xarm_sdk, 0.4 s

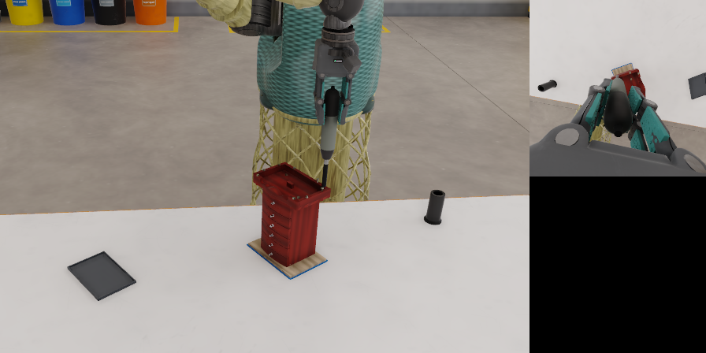R 714 -5 400, 1 0 -100, 10 -100 0, 30. Base. Camera 1823 -93 854, -87 -4 -49, -6 100 3
arm.set_servo_cartesian([713.6, -5.5, 399.7, 179.8, -0.5, 5.7])
arm.set_gripper_position(227)
base.move(0.0, 0.0, 0.0)

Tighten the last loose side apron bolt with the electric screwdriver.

arm.set_servo_cartesian([711.6, -6.4, 399.9, 179.8, -0.4, 5.7])
arm.set_gripper_position(0)
base.move(-0.1, 0.0, 0.0)
